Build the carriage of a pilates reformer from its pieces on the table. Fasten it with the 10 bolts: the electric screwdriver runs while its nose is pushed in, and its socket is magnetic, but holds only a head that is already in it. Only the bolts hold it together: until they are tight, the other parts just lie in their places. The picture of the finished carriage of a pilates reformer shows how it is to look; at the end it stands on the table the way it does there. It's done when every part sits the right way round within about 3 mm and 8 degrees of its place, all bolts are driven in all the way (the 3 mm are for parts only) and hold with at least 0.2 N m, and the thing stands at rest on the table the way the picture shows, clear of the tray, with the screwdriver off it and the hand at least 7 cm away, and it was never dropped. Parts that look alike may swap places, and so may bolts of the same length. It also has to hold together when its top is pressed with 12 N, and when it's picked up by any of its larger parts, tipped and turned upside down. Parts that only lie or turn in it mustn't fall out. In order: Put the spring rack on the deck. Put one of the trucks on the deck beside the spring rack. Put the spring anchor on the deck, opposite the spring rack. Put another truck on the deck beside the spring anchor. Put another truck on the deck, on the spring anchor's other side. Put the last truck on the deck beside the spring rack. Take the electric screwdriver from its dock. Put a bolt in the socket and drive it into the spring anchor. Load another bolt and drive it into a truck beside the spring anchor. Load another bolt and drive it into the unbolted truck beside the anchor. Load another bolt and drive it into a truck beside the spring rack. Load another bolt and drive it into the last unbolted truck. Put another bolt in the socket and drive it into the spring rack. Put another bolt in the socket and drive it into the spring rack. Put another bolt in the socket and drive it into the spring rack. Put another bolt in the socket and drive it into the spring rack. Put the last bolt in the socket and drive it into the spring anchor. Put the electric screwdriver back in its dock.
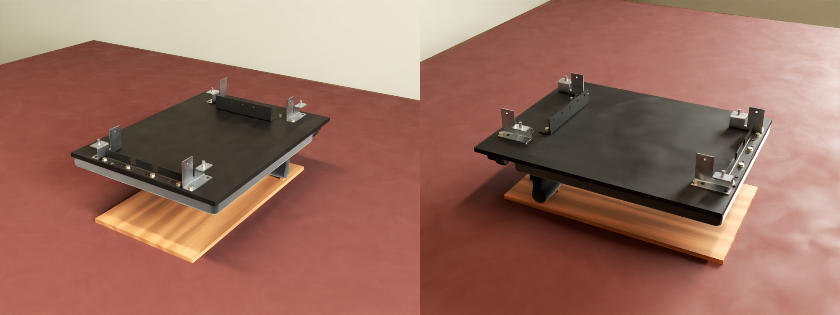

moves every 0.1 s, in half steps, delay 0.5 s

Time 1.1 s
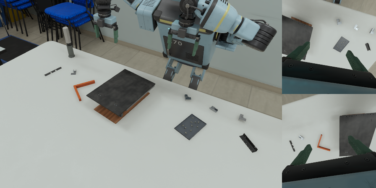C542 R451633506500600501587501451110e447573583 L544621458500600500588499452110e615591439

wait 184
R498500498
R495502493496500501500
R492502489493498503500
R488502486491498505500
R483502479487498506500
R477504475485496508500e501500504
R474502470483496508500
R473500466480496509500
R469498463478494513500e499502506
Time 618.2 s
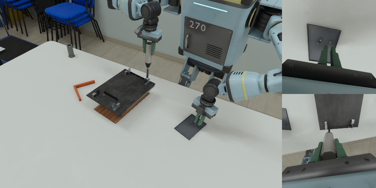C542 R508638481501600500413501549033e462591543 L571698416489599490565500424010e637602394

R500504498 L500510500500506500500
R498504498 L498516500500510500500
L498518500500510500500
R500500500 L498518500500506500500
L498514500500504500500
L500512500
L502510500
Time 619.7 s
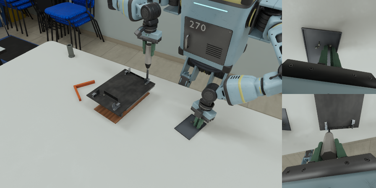C542 R508639481501600500413501549033e462591543 L571704416489599491559500419010e635606395

hold
hold
hold
hold
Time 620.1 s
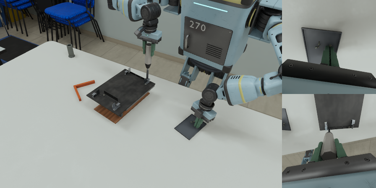C542 R508640481501600500413501549033e462592543 L571704416488599491559500419002e635606395

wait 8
L500502502
R498498500 L500500502
R498500498 L502492500
L502478500
R500500500 L502464500
R500500500 L502460500
R500500500500500502500 L500462500e503472494
L498472502
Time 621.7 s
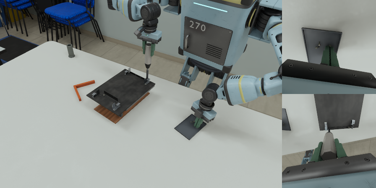C542 R507640481501600500413501549033e462592543 L571704416488599492559500419002e636606395

R498500500 L498484500
L500492500
R500500500
R502500500
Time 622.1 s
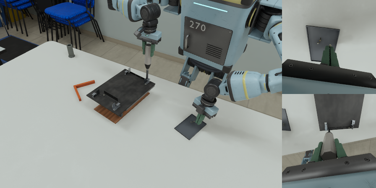C542 R507640481501600500413501549033e462592543 L571696416488599492559500419002e638602394

hold
hold
R500500500
hold
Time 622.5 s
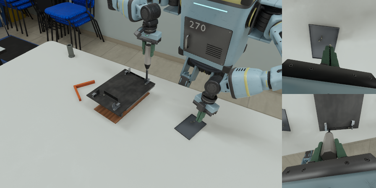C542 R507640481500600500413500549033e462592543 L571693416488599492559500419002e638599393

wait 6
R502500500
R504500501
R504500501
R504500501
hold
R500500500
R496502499
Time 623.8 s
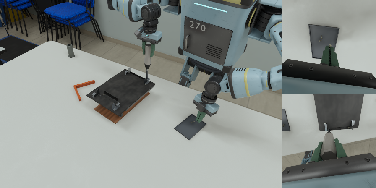C542 R507640481500600500413500549033e462592542 L571693416488599492559500419002e638599393

R494502499
hold
R498502500
hold
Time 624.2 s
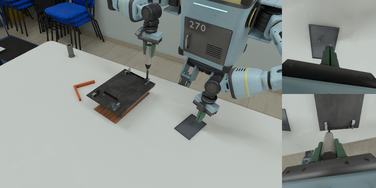C542 R508640481500600500413500549033e462592542 L571693416488599492559500419002e638599393

L500500500
hold
hold
hold
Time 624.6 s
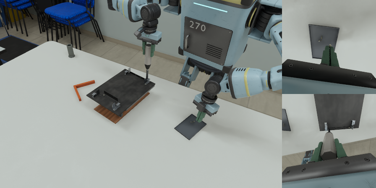C542 R507641480501600500413501549033e462592543 L571693416488599492559500419002e638599393

hold
R498500500
hold
hold
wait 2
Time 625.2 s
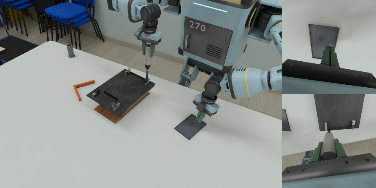C542 R507641481501600500413501549033e462592543 L571693416488599492559500419002e638599393

hold
hold
R500500500
hold
R500502500
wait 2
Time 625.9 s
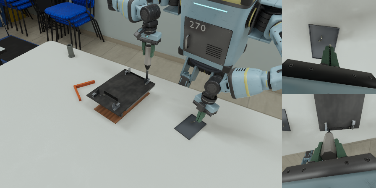C542 R507641480501600500413501549033e462593543 L571693416488599492559500419002e638599393

hold
hold
hold
hold
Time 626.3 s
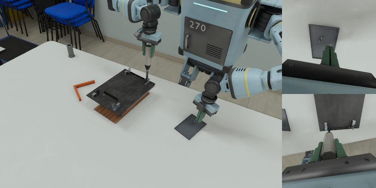C542 R507641480501600500413501549033e462593543 L571693416488599492559500419002e638599393

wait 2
L498498500502498500500
R498502502 L490496503508490503500
R498504502 L479492505517480508500
R498506500 L469488508527470512500
R498508500 L458482508536460515500
R498508500 L446474512550448515500
R498510500 L435468517561438515500
R498510500 L431464518567438510500
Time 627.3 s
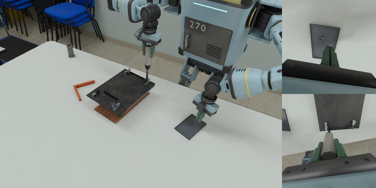C542 R507641481501600500413501549033e462593543 L570693416487599494562503421002e638599393

R500510500 L431464518570440506500
R500510500 L435466515569448500500
L441468514567456496500
L437466513572458490500
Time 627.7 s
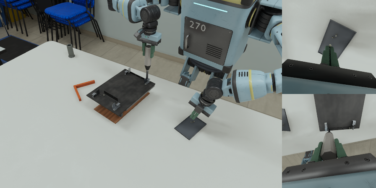C542 R507642481501600500413501549033e462593543 L561689418476596516580529448002e641601394

L433462515577460485500
L437460519573468484500
L444462522561476486500
L456470522540484490500
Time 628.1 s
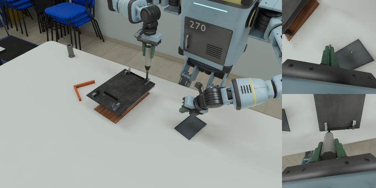C542 R507642480500600500413500549033e462593543 L547681422459578547590543507002e641609395

L469480522523492493500e477502505
L479488519
L486494514
L493496507
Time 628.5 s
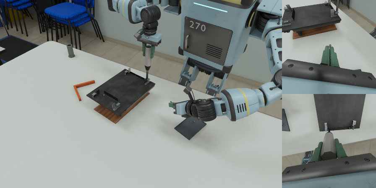C542 R507643480501600500413500549033e462593543 L534674425449550570585516551002e633620400

L498498502500500500500
hold
hold
hold
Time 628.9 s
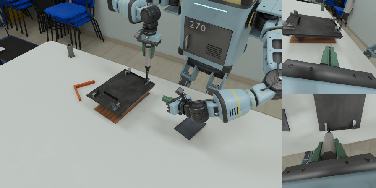C542 R507643480500600500413500549033e462593543 L526669430446538575581500559002e628622401

hold
hold
hold
hold
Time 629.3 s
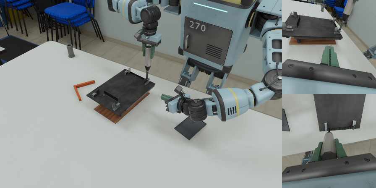C542 R507643480500600500413500549033e462594543 L525668431446538575581500559002e627622401

hold
hold
hold
hold
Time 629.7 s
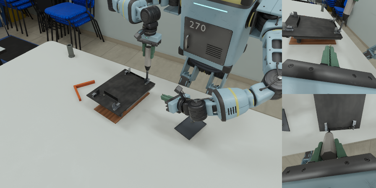C542 R507643480501600500413501549033e462594543 L525668431446538575581500559002e627622401

hold
hold
hold
hold
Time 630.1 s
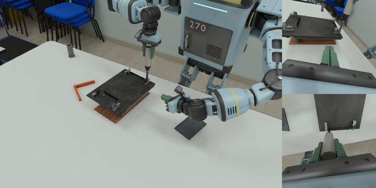C542 R508643480500600500412500548033e462594543 L525668431446538575581500559002e627622401

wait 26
R500504502
R500500502500498502500
R500498502
R502498502500496500500
R502498502500496500500
R502498500502494500500
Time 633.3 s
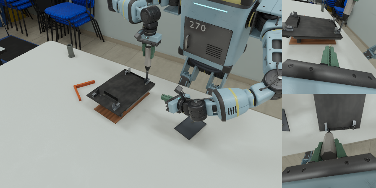C542 R507643480500600500413501549033e462594543 L525668431446538575581500559002e627622401

R500494500502494500500
R502492502
R502488502
R502478502
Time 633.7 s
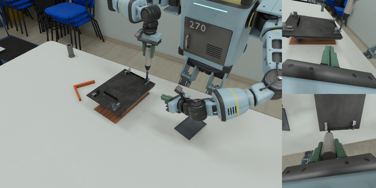C542 R508642481500600499412501547033e462593543 L525669431446538575581500559002e627622401

R500468500
R500454500e500472500
R500444498500502500500
R503442490500504500500
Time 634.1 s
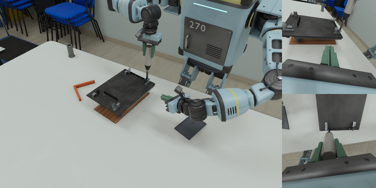C542 R508642481500600499410500544033e462593543 L525668431446538575581500559002e627622401

R507452481500506500500
R514460460500506500500
R523470439500504500500
R529484423
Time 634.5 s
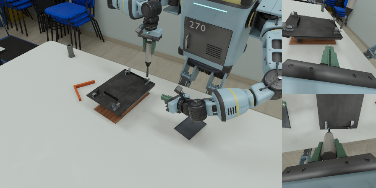C542 R508635481500600500410500544033e462589542 L525668431446538575581500559002e627621401

R535494412
R533500408e536492418
R529502407
R526502415
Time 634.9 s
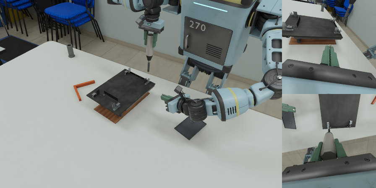C542 R509624476500600500412500548033e464584536 L525668431446538575581500559002e627621402

R527500423
R527498425
R524498429
R518498446
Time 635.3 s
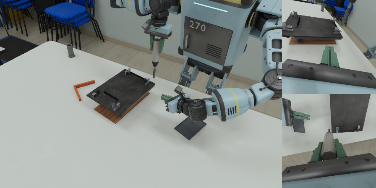C542 R516623458500600500412500548033e471582518 L525669431446538575581500559002e627621402

R511498467
R504496484
hold
R500498500
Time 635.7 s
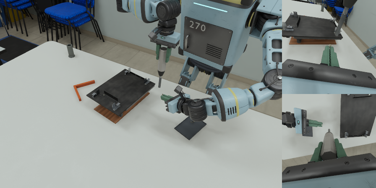C542 R522623440500600500412500548033e480581503 L525668431446538575581500559002e627621401

hold
hold
hold
hold
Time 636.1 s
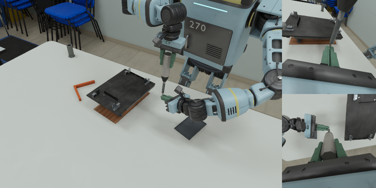C542 R525623432500600500412500548033e486580497 L525668431446538575581500559002e627621401

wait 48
L500498500
hold
L498496502
L500494502
L500494502
L500494500
L500496500
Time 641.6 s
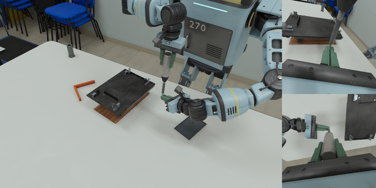C542 R525623432500600500412500548033e486580497 L525668431446538575581500559002e627621401

hold
hold
L502498500
hold
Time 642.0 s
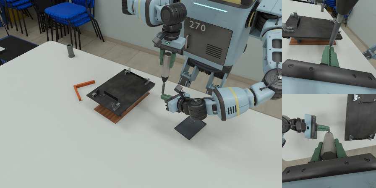C542 R525623432500600500412500548033e486580497 L525667431446538575581500559002e627621401

L500498500
L500498502
L498498502
L498498500
L500498500
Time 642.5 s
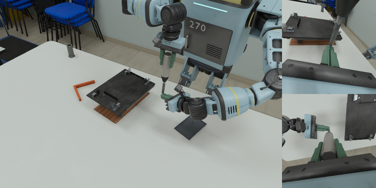C542 R525623432500600500412500548033e486580497 L525667431446538575581500559002e627621401

hold
hold
L500498500
hold
hold
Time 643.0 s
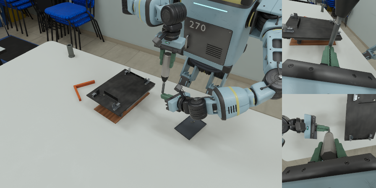C542 R525623432500600500412500548033e486580497 L525666431446538575581500559002e627620401

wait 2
R500500500498496498500
R500498500498488498500
R502498500500476500500
R502498500500464500500
R502498500500450498500 L502500500
R500498500500436498500
R500498502500424498500
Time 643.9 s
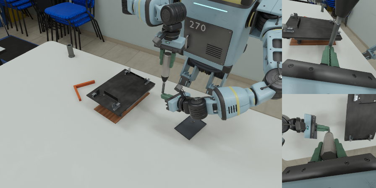C542 R525623432500600500411500546033e486580497 L525666431446538575581500559002e627620401

R500498502500422498500
R502496502500426500500
R502496502500438500500
R502496500500452500500
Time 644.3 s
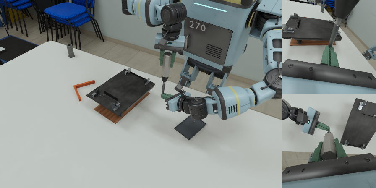C542 R525623432500600500401500516034e486581497 L525666431446538575581500559001e628620401

R500496500502466498500
R500496500500478500500
R502496502500490500500
hold
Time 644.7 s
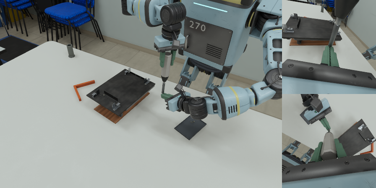C542 R525623432501600500408500460034e486581497 L525666431446538575581500559001e628620401

R500496500
hold
hold
hold
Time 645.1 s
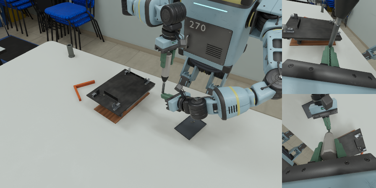C542 R525623432501600500420500440033e486582497 L525666431445538575581500559002e628620401

L500502500498500500514
L500502500498500500508
hold
hold
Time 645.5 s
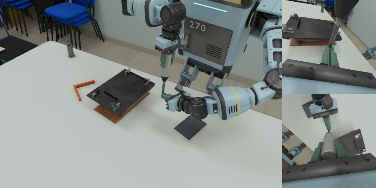C542 R525623432501600500420501440033e486582497 L525666431445538575581500559002e628620401

hold
hold
hold
hold
R500498502500502500500 L500500500
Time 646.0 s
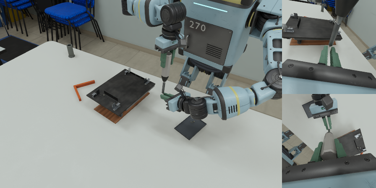C542 R525623432501600500420501440033e486581497 L525666431446538575581500559009e628620401

R500498502500512500500 L502506498
R500498500500526500500 L505510495
R500498500500550500500 L508512489
R500496500500572500500 L510510483
R500496500500586500500 L517506480
R498496498500592500500 L519500479
R500498498500584500500 L515498482
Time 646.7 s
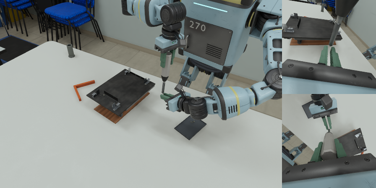C542 R525623432501600500418501443033e486581497 L525667431446538575581500559009e628620401

R500498500500568500500 L508498489
R500498500500548500500 L503498496
R500496500500534500500
R502496500500518500500
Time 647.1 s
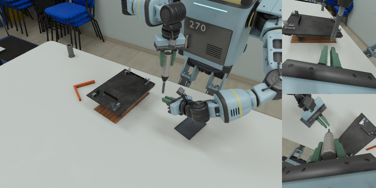C542 R525623432501600500401501490034e486581497 L528669428446538575581500559009e629621401

hold
hold
R500498500
hold
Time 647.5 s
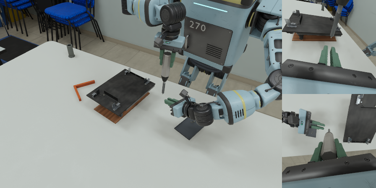C542 R525623432501600499409501541034e486581497 L530669425446538575581500559009e631621401

hold
hold
hold
hold
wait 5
